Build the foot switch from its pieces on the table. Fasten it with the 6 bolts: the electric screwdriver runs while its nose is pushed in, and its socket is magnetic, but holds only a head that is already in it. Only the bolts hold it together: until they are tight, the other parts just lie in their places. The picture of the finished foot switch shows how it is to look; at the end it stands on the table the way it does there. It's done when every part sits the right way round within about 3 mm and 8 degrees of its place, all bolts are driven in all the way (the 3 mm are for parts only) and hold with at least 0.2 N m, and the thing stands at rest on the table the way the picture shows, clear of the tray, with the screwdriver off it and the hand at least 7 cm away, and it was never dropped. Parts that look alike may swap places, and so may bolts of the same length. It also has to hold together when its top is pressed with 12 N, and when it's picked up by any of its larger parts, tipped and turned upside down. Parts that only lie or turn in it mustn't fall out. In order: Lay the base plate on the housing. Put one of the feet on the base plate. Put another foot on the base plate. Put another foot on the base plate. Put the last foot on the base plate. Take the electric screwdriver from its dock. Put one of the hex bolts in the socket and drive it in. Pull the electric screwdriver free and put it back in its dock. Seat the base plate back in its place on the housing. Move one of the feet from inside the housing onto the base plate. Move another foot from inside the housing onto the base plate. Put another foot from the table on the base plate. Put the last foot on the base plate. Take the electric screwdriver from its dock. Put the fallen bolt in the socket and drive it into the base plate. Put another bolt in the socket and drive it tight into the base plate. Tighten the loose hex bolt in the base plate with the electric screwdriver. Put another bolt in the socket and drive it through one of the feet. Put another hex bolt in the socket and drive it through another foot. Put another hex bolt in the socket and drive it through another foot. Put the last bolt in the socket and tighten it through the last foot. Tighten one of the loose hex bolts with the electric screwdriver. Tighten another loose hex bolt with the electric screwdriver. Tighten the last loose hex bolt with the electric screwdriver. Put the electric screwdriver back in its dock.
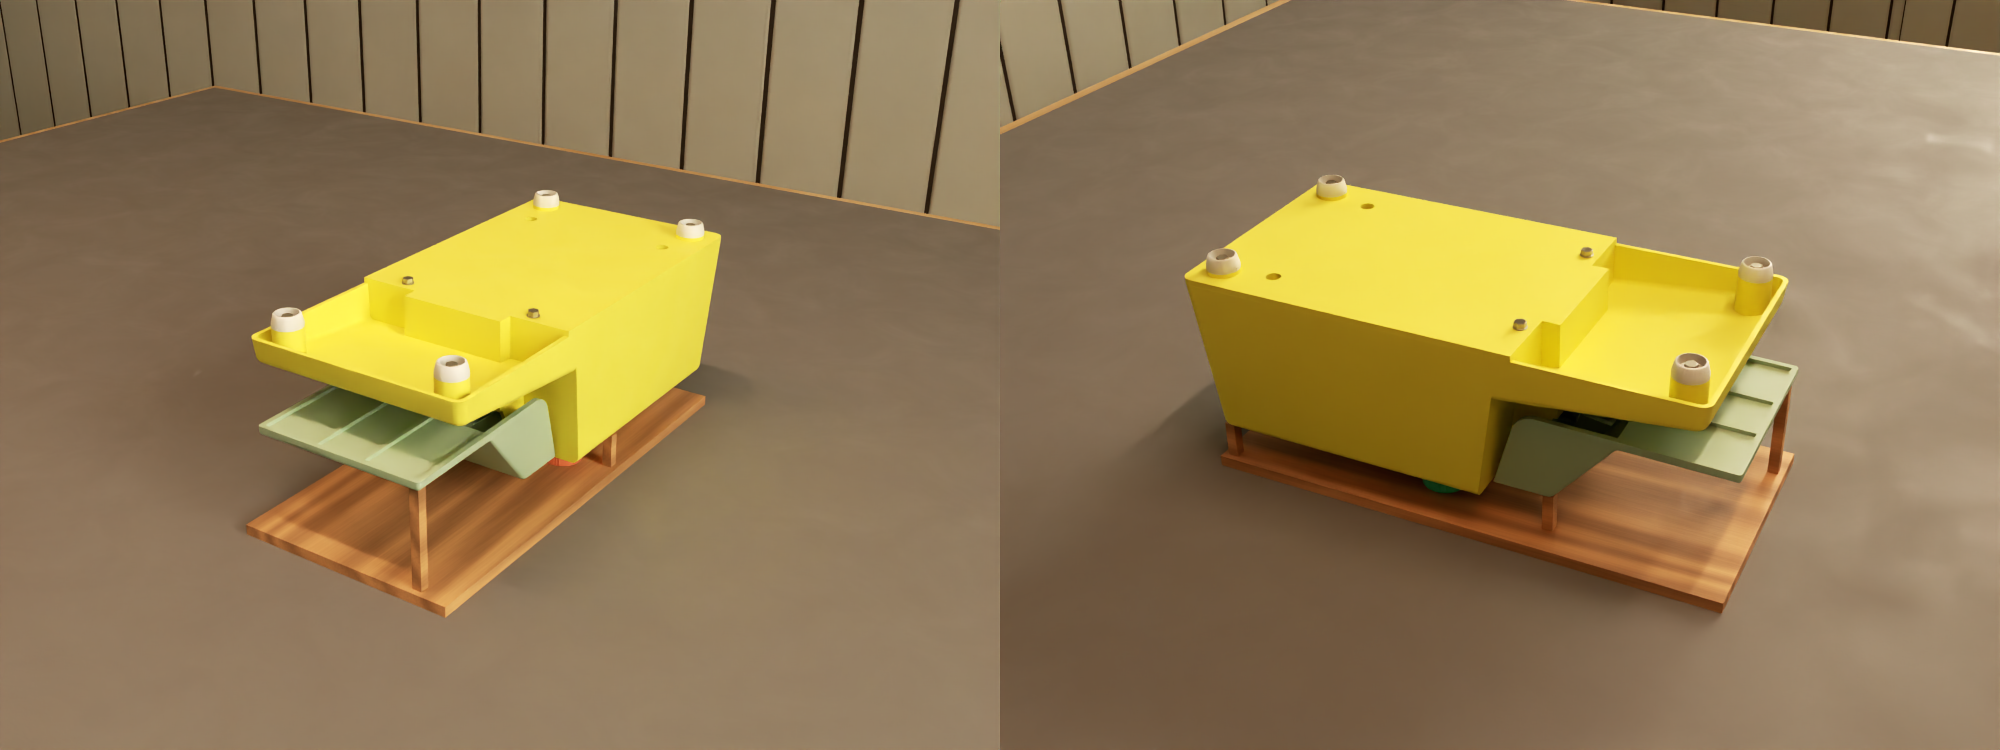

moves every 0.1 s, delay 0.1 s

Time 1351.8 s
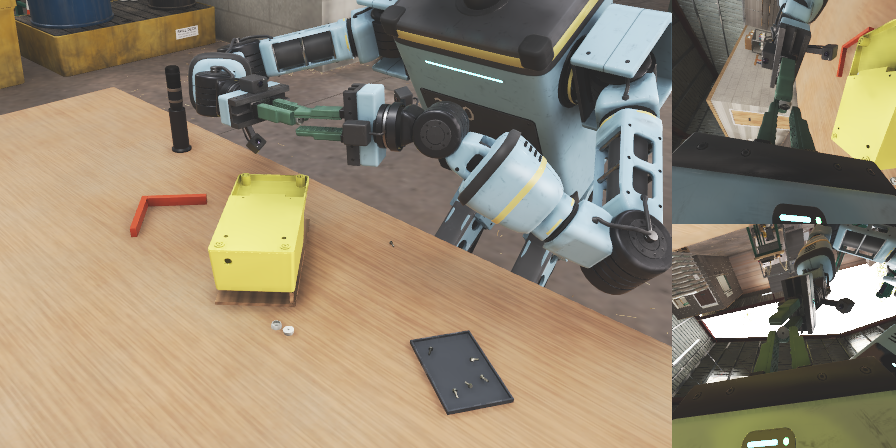C530 R488591486570492429571501570016e452606602 L487592485407509535507600494017e603625442

hold
hold
L500500500500500500495
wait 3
R500500500500500500515
R500500500500500500512
hold
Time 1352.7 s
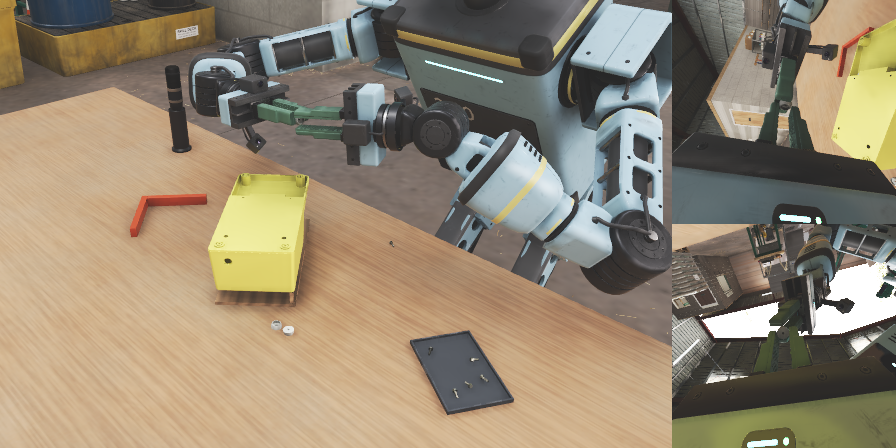C530 R488591486570492429571501570017e452606602 L487592485407508535507600494015e603625442

hold
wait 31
R499500501 L501500499
R498500502 L502501498499500499500
R495501505500500501500e499496505 L503502495497500499500
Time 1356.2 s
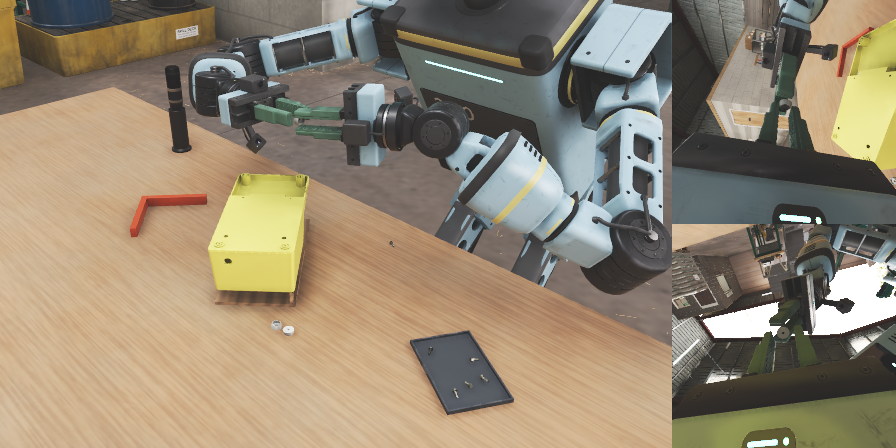C530 R488591486570492429571501570028e452606602 L487592484407508535507600494015e603625442

R493502508499500504500 L505503491494500497500
R490503510498500509500 L505506487489499495500
R489506511497500515500 L504510484484499492500
R488508511497500521500 L501513483480500490500
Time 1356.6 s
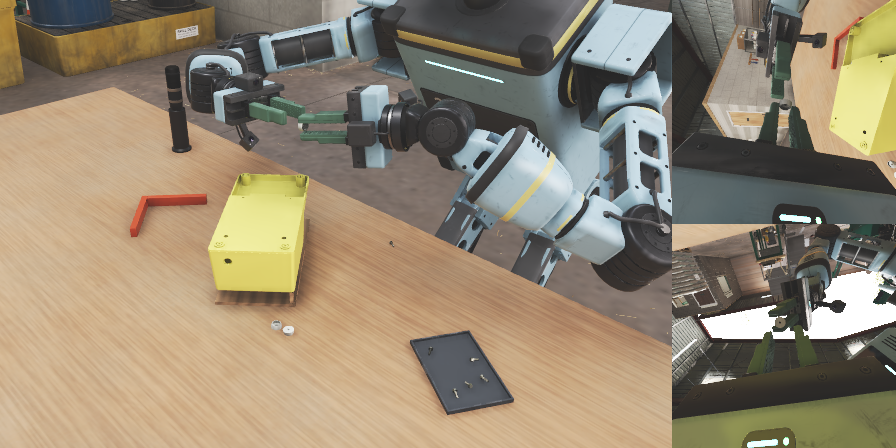C530 R485592490570495429571506570028e451604605 L489594481407516533511598484015e605621440

R489509510496499526500 L498516483477501488500
R490510509495497528500 L495518485476501487500
R490511509495495529500 L492519487477502487500
R489512509496494529500e498481502 L490520489477504486500
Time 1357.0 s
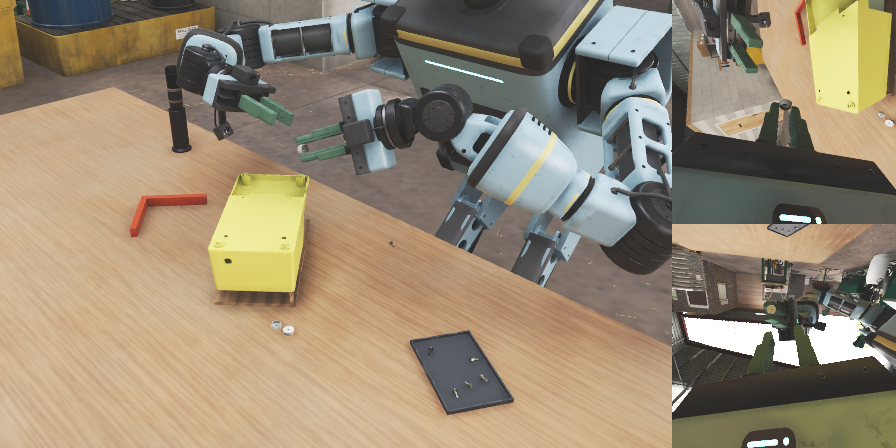C530 R480596494570517430562535570028e450598608 L488601474412540524526585454015e604610436

R490512509496493529500 L490520490477505486500
R490512509496491529500 L490520492478506485500
R490512508497489528500 L491521492479507485500
R490513508498488527500 L492521493479508484500
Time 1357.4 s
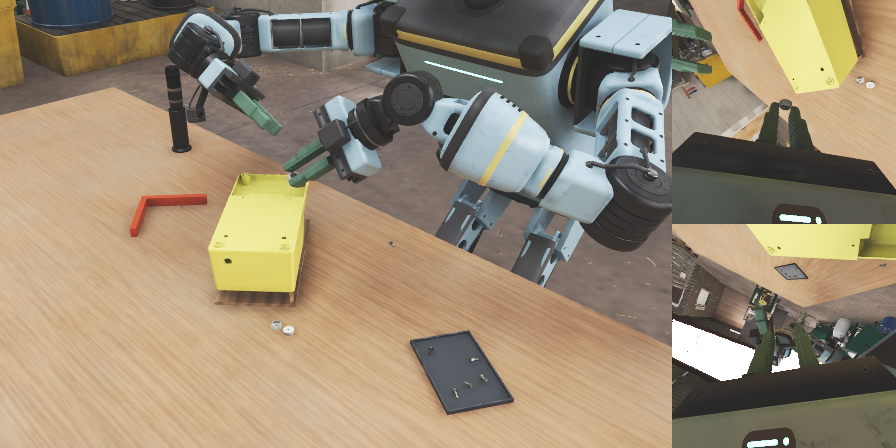C530 R476601498564542436533561572028e450591609 L484609469424564513536557426015e594601437

R491515507498487527500 L493521494480508483500
R491515507499485526500 L494521495482509483500
R491515507500484526500 L496522495483510484500
R491514507500483525500 L498522495486509485500
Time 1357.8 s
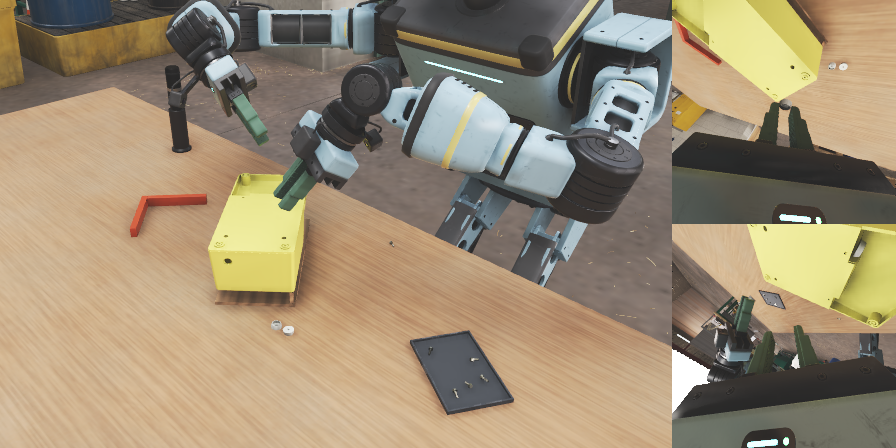C530 R471607501554565446491568573028e449588606 L481619466443582500535524409015e583593441

R492515507501482524500e500489491 L499520496489507488500
R491515506502481523500 L499516498492505492500e489496507
R492515505503480522500e501492487 L500511499496503495500
R493513505503479521500 L499504499498501498500e498497502
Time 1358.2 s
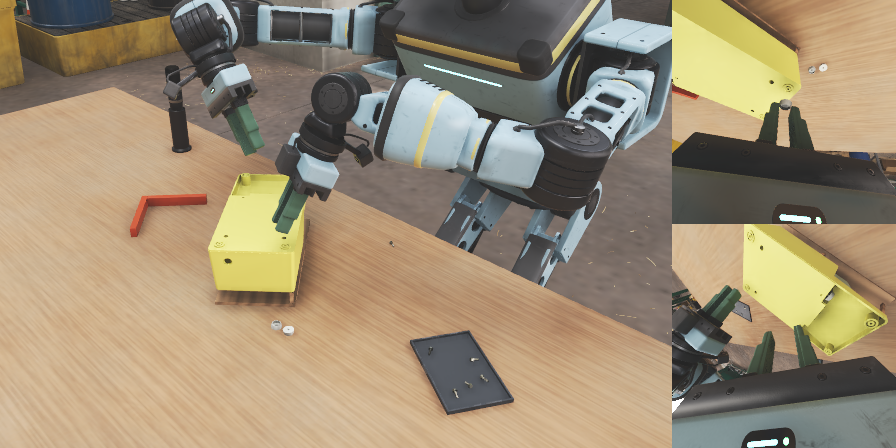C530 R468614504540583461449556565028e450583602 L480628465458590490526502404015e575591445

R493519507505478519500
R493512505505477519500
R494517506508477518500
R494514505508477517500
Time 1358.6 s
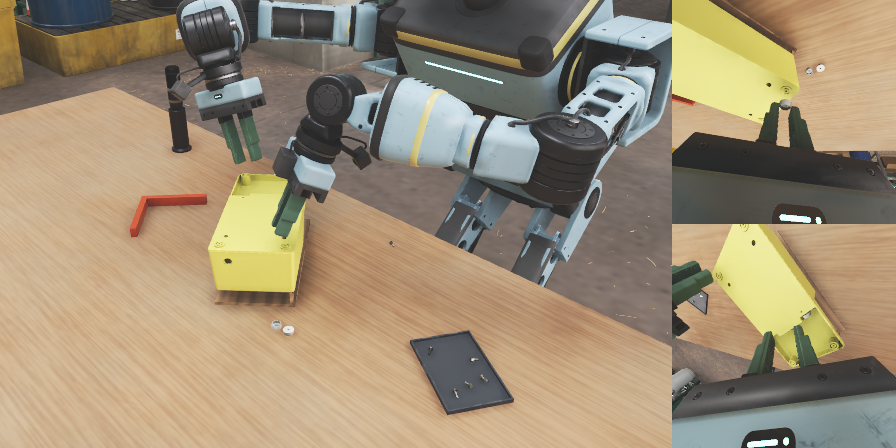C530 R464620507524594477417532545028e450580596 L480629464460591489525500403015e575590445

R493515505508478515500
R494515505508480513500
R496514503507484510500
R498512502505488507500
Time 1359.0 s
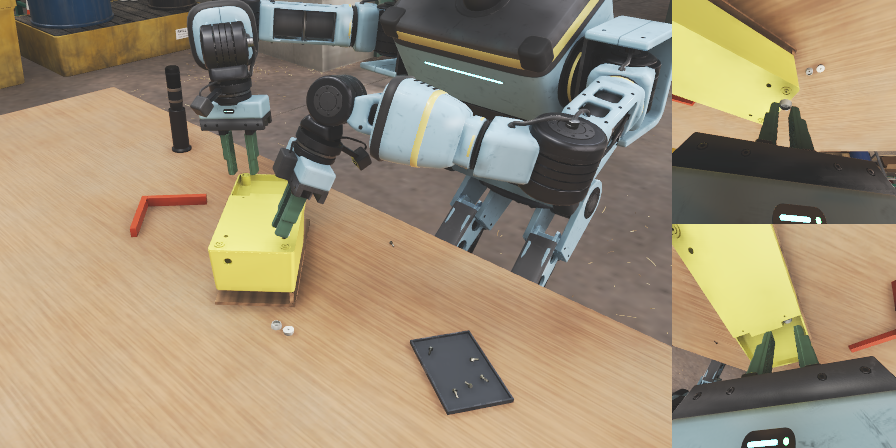C530 R462627509506600494402507517028e451579589 L480629464460591489525500403015e575590445

R498510502503493504500
R499507501502497502500
hold
hold
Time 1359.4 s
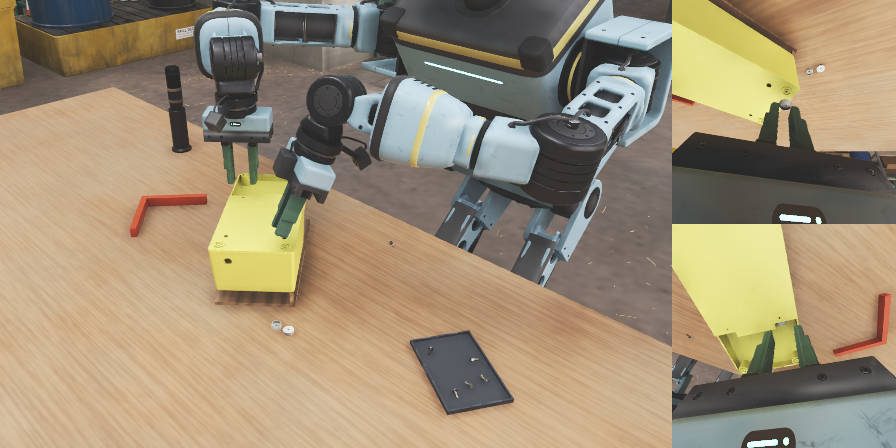C530 R461631510500600500400500505028e452580586 L480629464460591489525500403015e575590445

hold
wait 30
L500503500
L500506500
L499509500
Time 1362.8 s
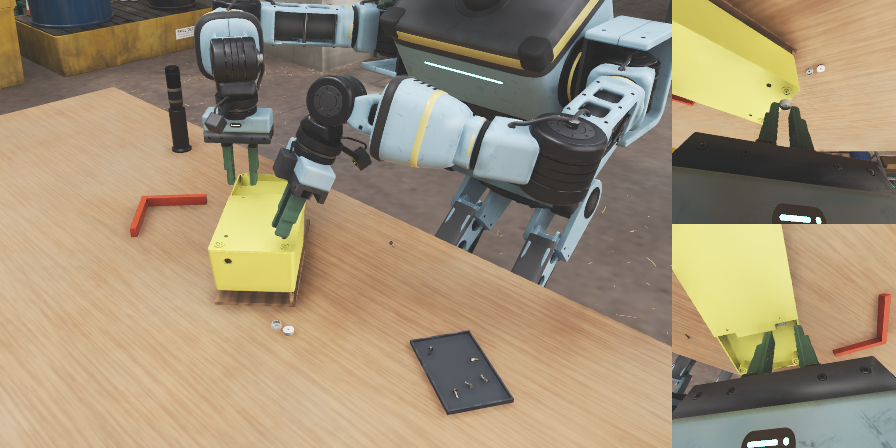C530 R461631510499600500400499505028e452580586 L480629464460591489525500403015e575590445

L499511501
L500510501
L500507500
L500504500
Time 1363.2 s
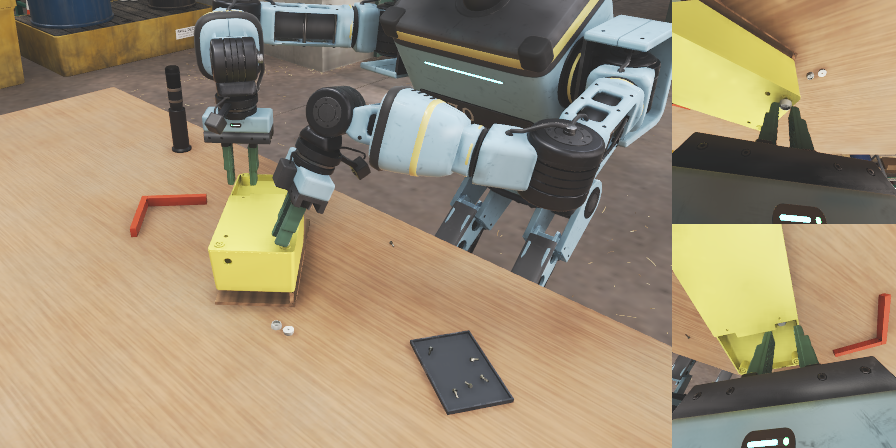C530 R461631510500600500400499505028e452580586 L480633465460591489525500403015e575592446

L500502500
hold
hold
hold
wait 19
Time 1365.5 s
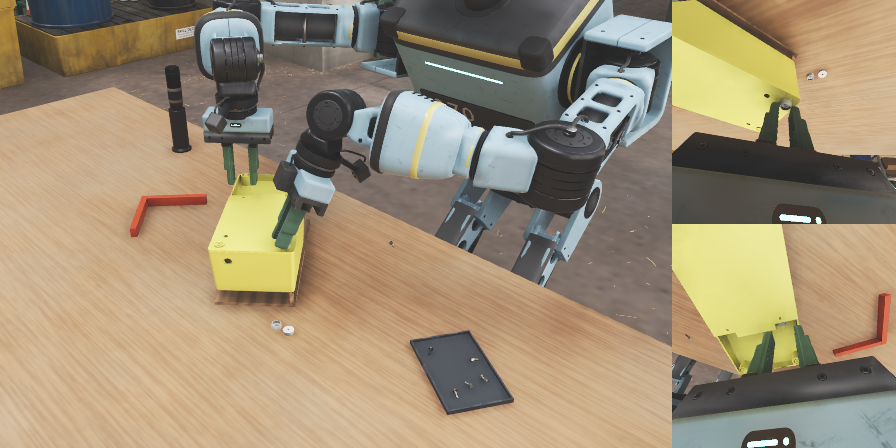C530 R461631510499600500400499505028e452580586 L480634465460591489525500403015e575593445

L501501500
L501500500500500500514
L500500500500500500513
hold
L500500500
hold
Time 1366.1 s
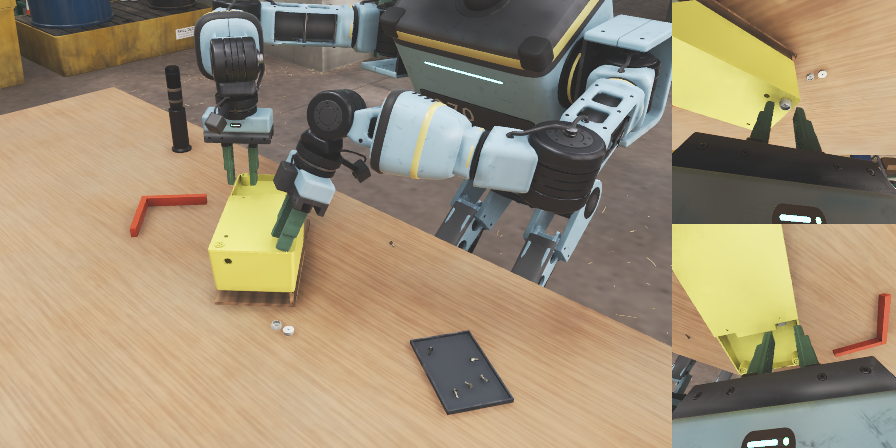C530 R461631510499600500400499505028e452580586 L480634465460591489525500403028e575593445

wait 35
R500501500500500500495 L500499500
R500502501 L500497500
R500503501500500500495 L501493500
R500503501 L502488498
R500504501500500500495 L505485495
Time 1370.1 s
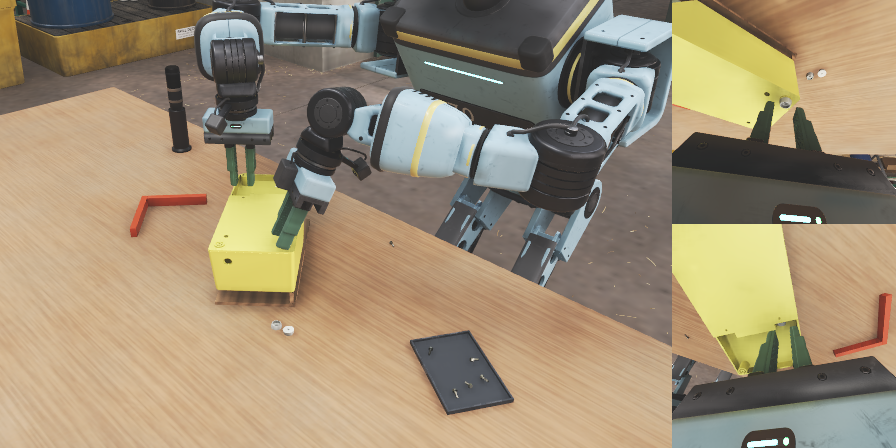C530 R461632510499600500400499505018e452580586 L480633465460591489525500403028e575592445

R500504501 L509484491
R500504501500500500496 L513484488
R500504501 L514484487
R500505501500500500497 L513487488
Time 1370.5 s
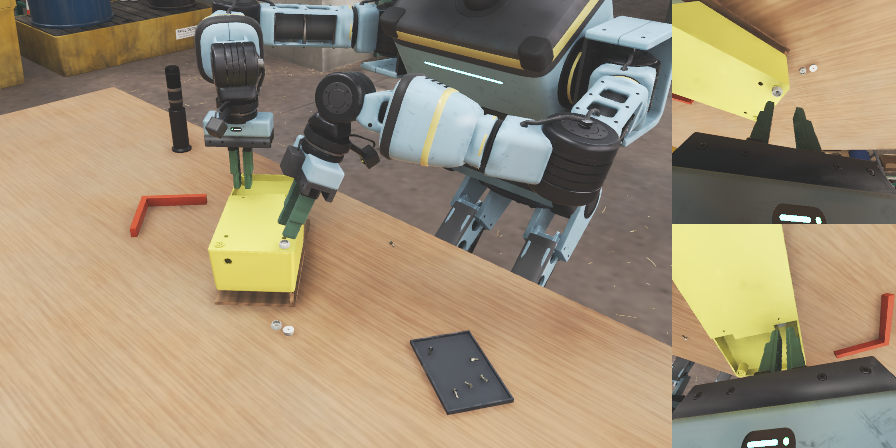C530 R461633510500600500400500505008e452581587 L484626461459591489525500403028e579589443

R500507500 L509492491
R500507500 L505496494
R500507500
R500505500
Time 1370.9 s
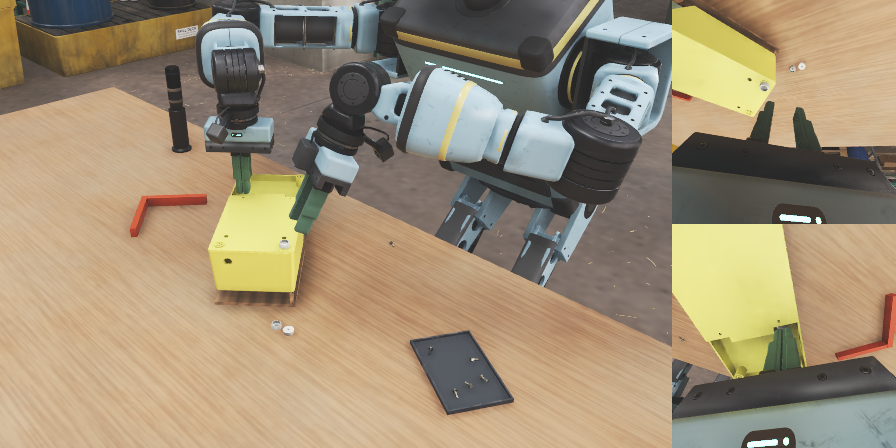C530 R461636510500600500400500505000e451582587 L488622457460591489525500403028e583587441

R500504500
R500503500
hold
R500502500
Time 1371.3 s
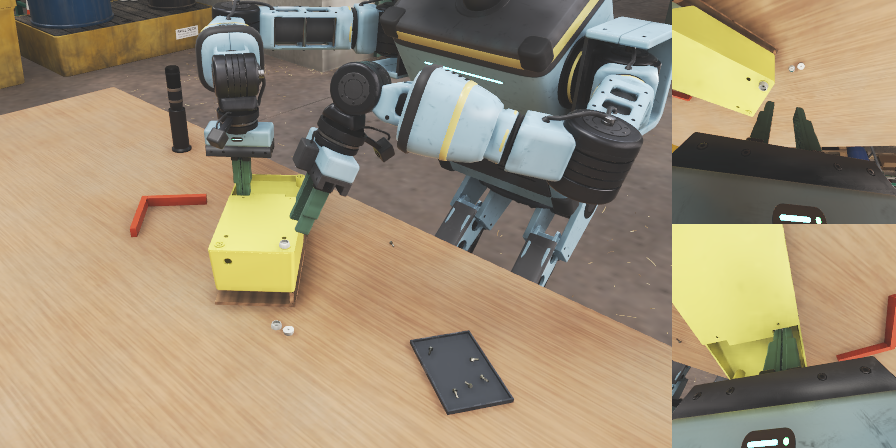C530 R461638510500600500400500505000e451583587 L488622457460591489525500403028e583587441

hold
L500500500
hold
hold
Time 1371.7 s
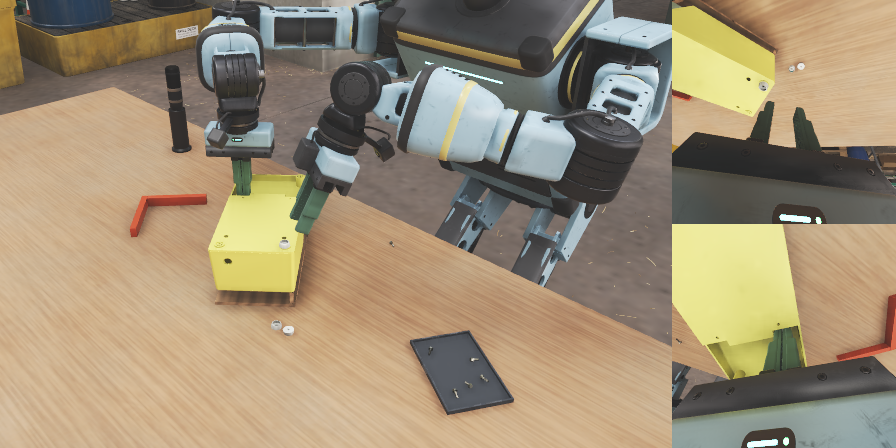C530 R461638510499600500400499505000e451583587 L488622457460591489525500403028e583587441

hold
R500502501
R500502502
R500502503
R500502504
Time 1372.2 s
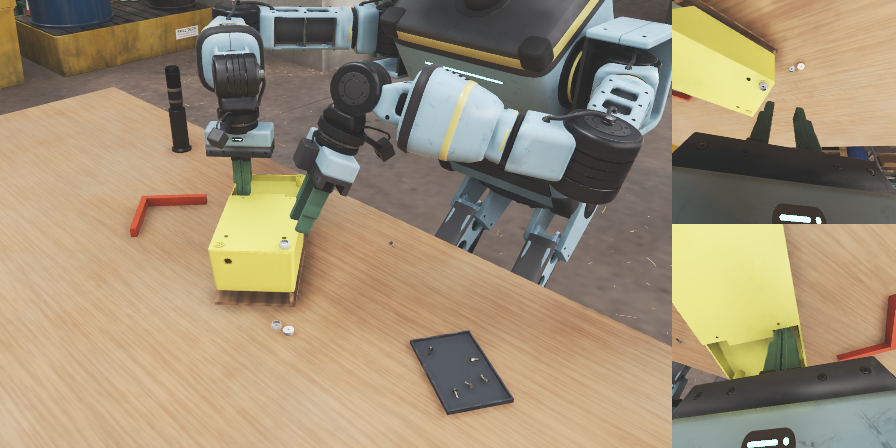C530 R461638511499600500400499505000e451583587 L488622457460591489525500403028e583587441

R500502504
R500502504
R499502504
R499502504
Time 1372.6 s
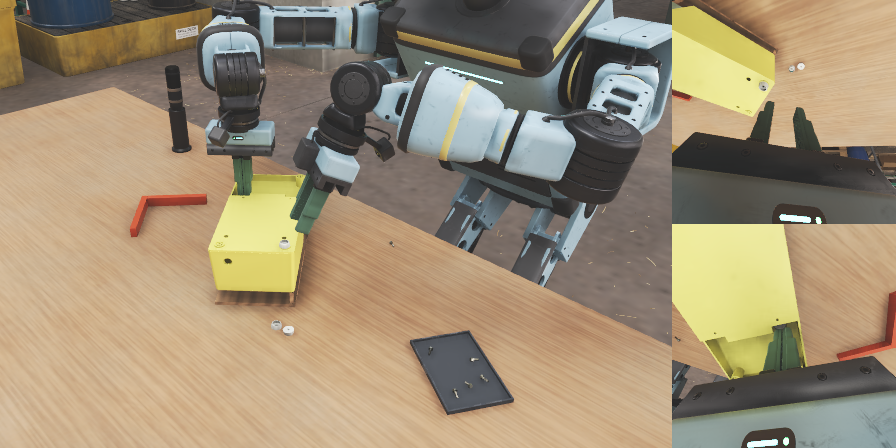C530 R461638512499600500400499505000e451583589 L488622457460591489525500403028e583587441

R500501504
R500499503
R500496502
R500493502500500500507
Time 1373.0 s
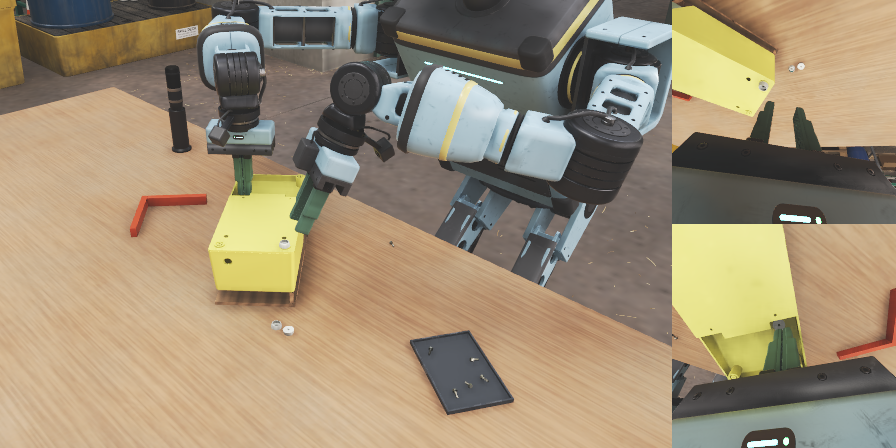C530 R461638514500600500400500505000e451583590 L488622457460591489525500403028e583587441

R501492501
R501492499500500500515
R501492496
R501493494500500500510
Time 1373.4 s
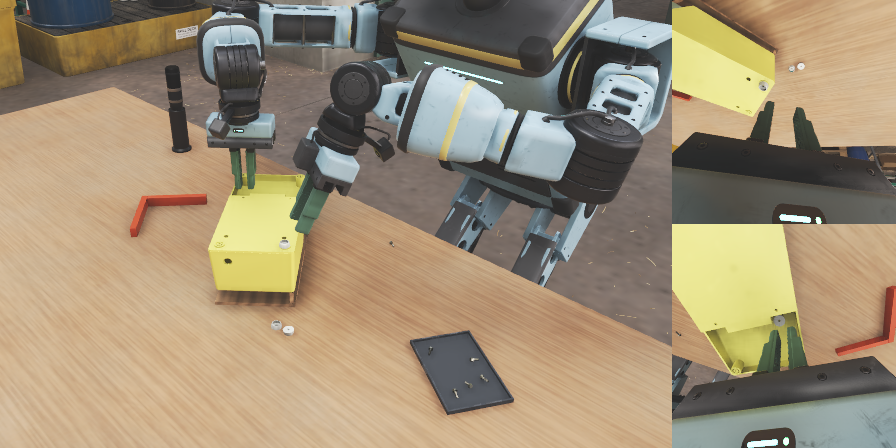C530 R461635514500600500400500505018e451582590 L488622457460591489525500403028e583587441

R501494493
R502494494
hold
hold
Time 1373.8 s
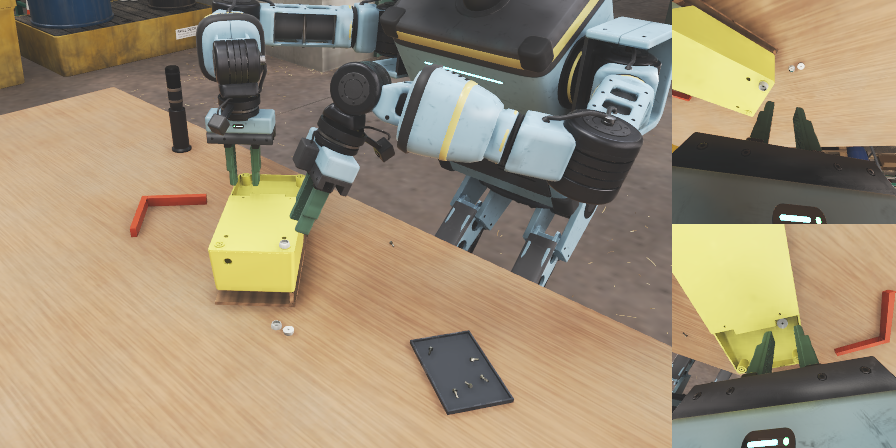C530 R462632511500600500400500505028e451581588 L488622457460591489525500403028e583587441

R500500500
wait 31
R500500500500500500495
hold
R499502500501500500495
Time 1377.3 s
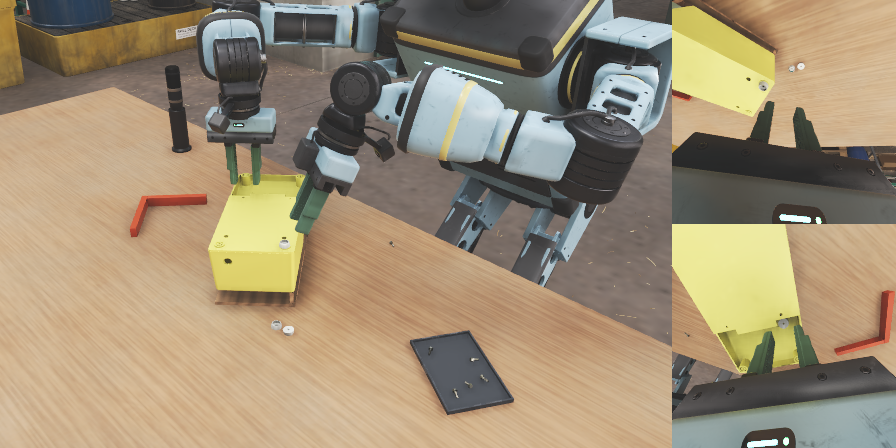C530 R462632511500600500400500505024e451581587 L488622457460591489525500403028e583587441

R499503500502500500500
R499504500503500500495
R499503500503500500500
R499504500503500500496
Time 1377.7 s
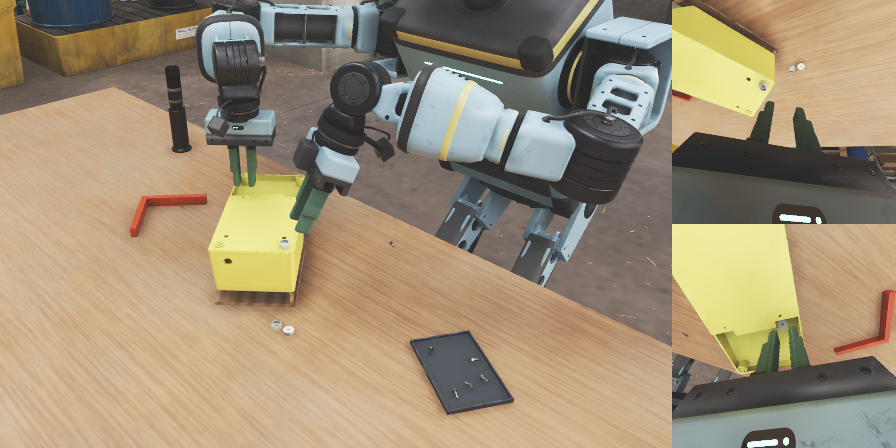C530 R462633511500600503400499505014e452581586 L488622457460591489525500403028e583587441

R499504500503500500500
R499504500503500500497
R499505501502500500500
R499506501501500500497e501499499
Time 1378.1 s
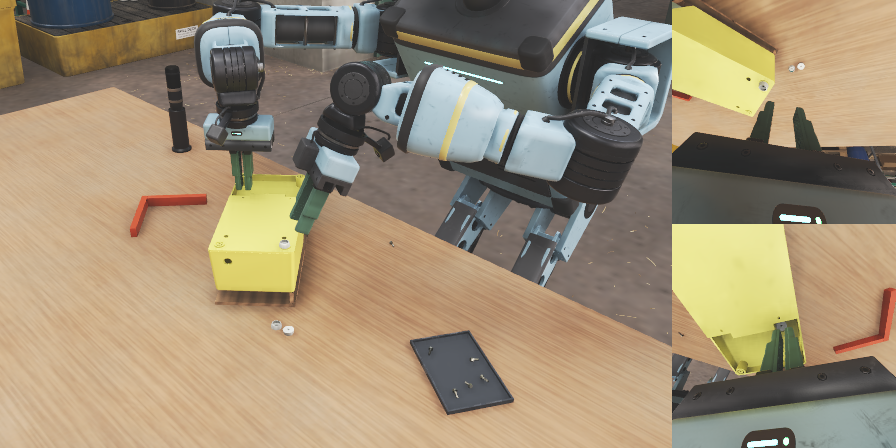C530 R461634511500600507400499505005e452581584 L488622457460591489525500403028e583587441

R499507500 Le500500500
R499508499500500500500e500502499
R500510501
R500503499
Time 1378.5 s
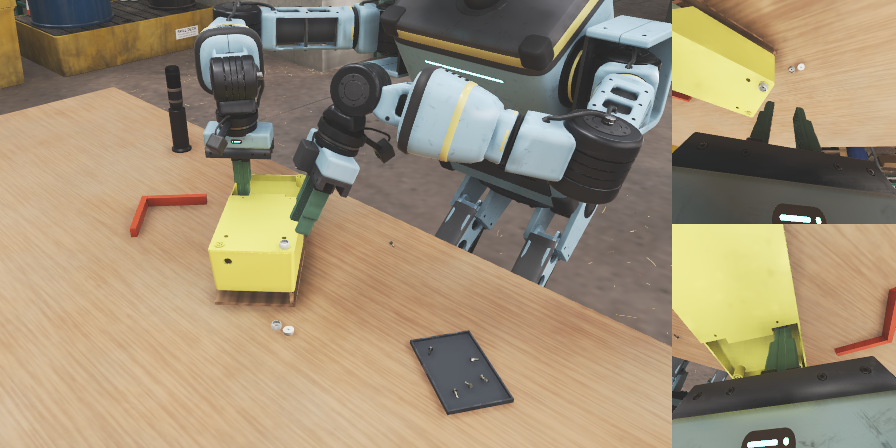C530 R461638512500600509400500505000e452583583 L488623457460591489525500403028e583587441

R501507501
R500504500
R500502500
R500501500
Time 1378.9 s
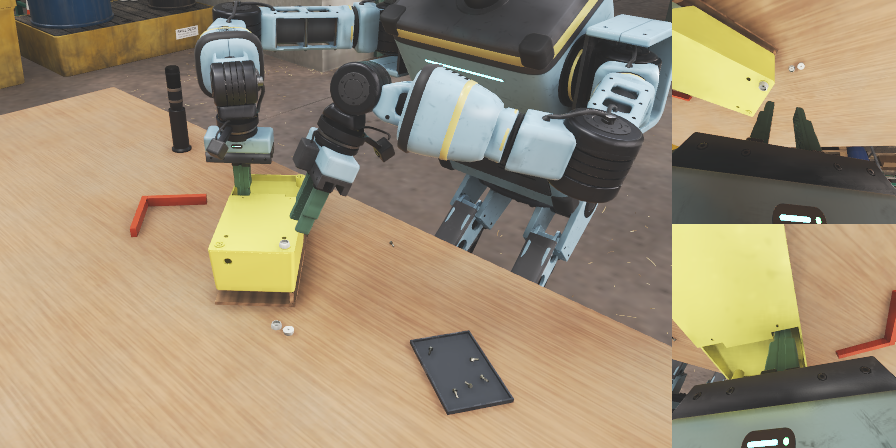C530 R461640511500600508400499505000e452583583 L488622457460591489525500403028e583587441

R500501500
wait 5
R500501501
R500501502
R500501504
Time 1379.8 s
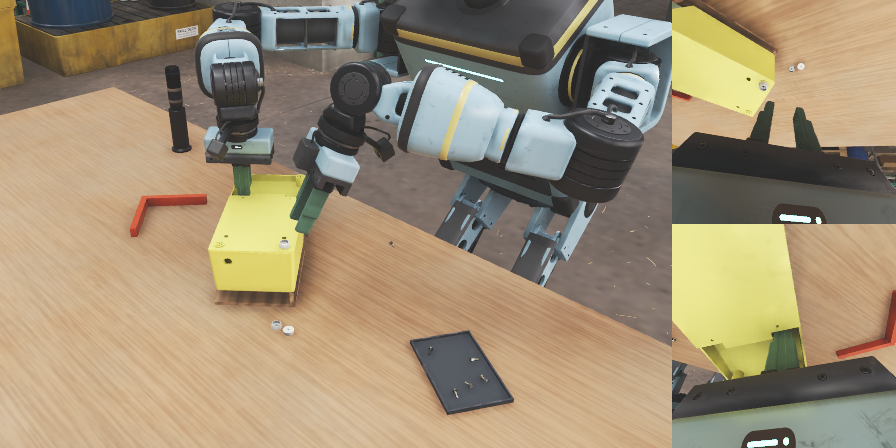C530 R461640511500600508400499505000e452583583 L488622457460591489525500403028e583587441

R500501505
R500501505
R501501505
R502501504
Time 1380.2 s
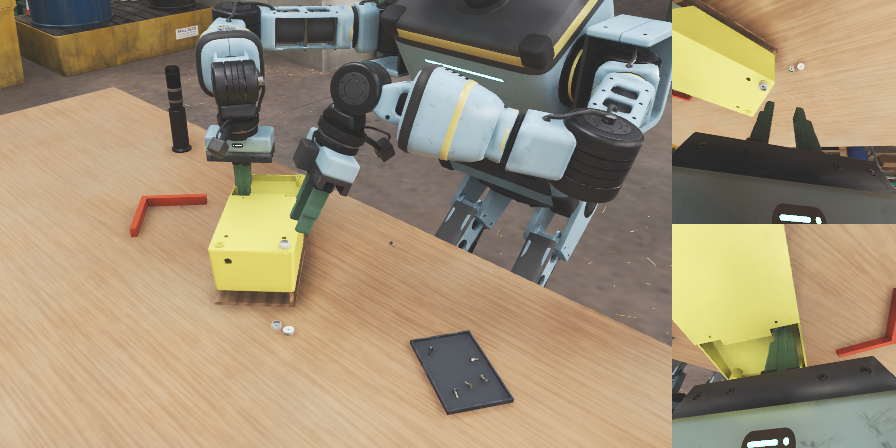C530 R461640513500600508400499505000e452583585 L488622457460591489525500403028e583587441

R503500504
R503500504
R503500504
R503500503
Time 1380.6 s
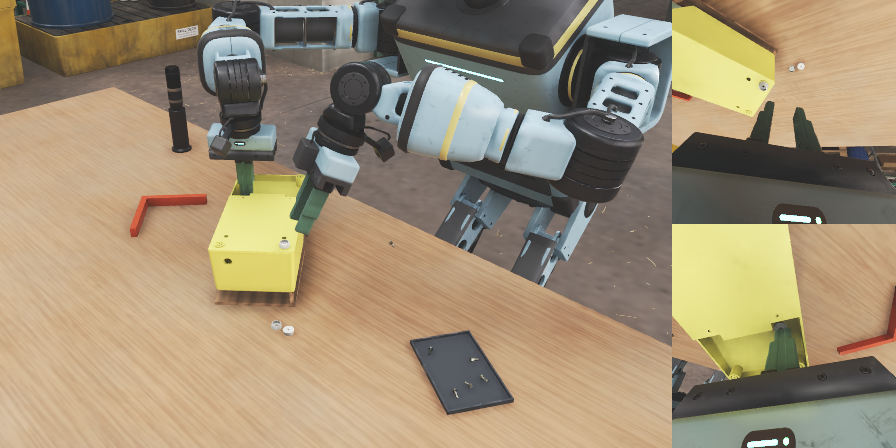C530 R462640514500600508400499505000e452583586 L488622457460591489525500403028e583587441

R503500503
R502498502
R501495501500500500507
R501492500
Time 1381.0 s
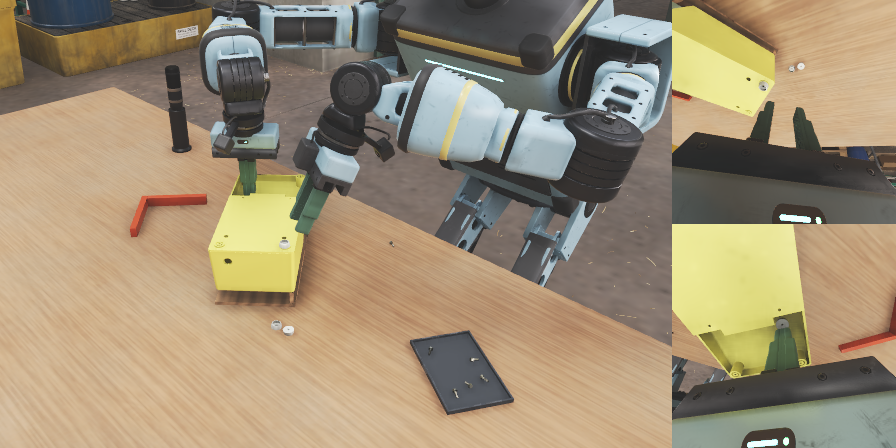C530 R463639516500600508400499505000e451583587 L488622457460591489525500403028e583587441

R501491499500500500514
R501491498
R502491497500500500510
R502491497
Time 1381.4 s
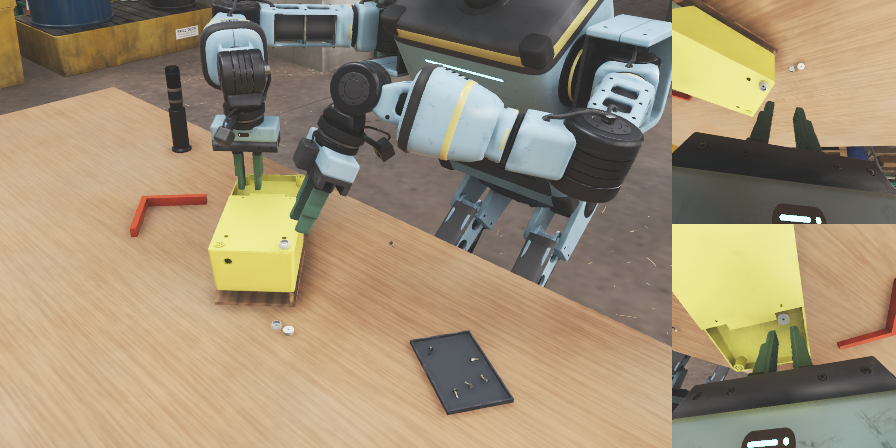C530 R463636515500600508400499505018e452581587 L488622457460591489525500403028e583587441

R501492498
R500496499
hold
R500500500
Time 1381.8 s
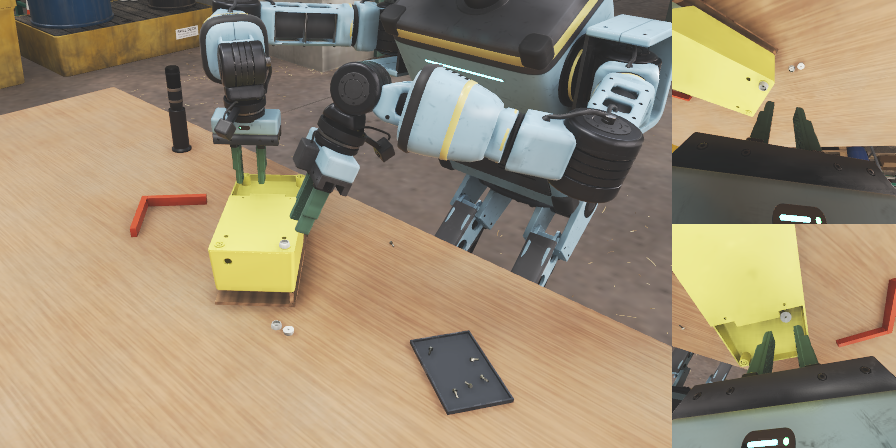C530 R464633514500600508400499505027e452580586 L488622457460591489525500403028e583587441

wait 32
R500501499
R499503498500500500497
R498504497501500499507
R497505497501500499506
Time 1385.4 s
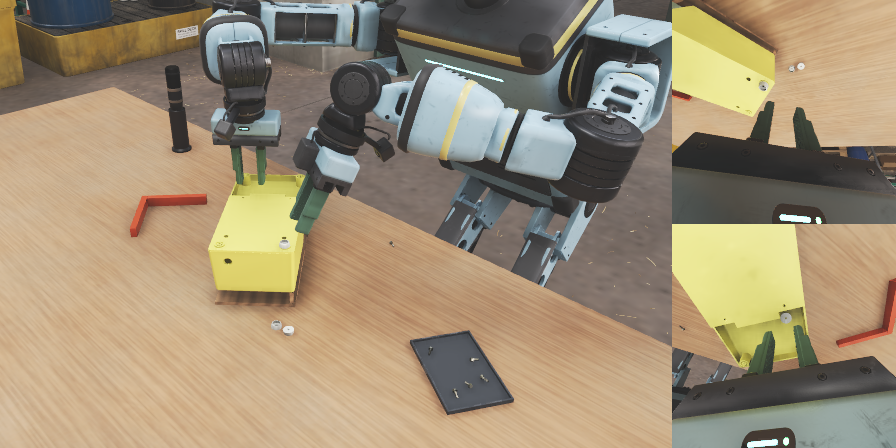C530 R464633514500600508400499505027e452580586 L488622457460591489525500403028e583587441

R497507497500500500500
R497508497
R499509499
R500510500
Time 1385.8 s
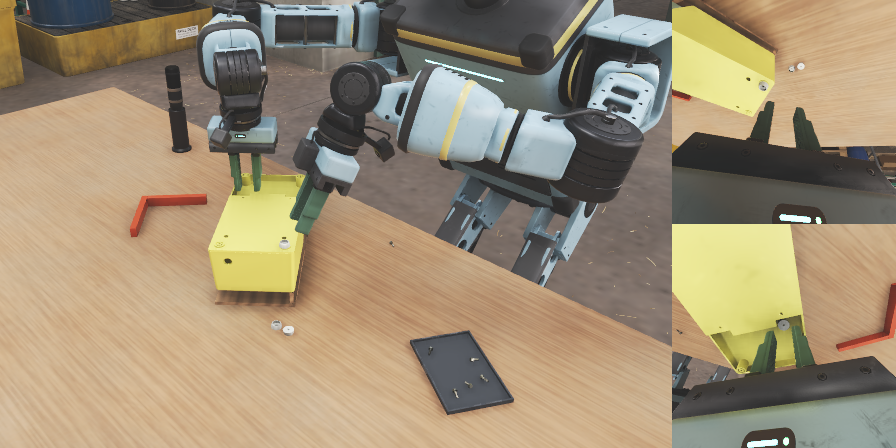C530 R462636513500600509400500505023e452582584 L488622457460591489525500403028e583587441

R500510501
R499508501
R500505501
R500503501
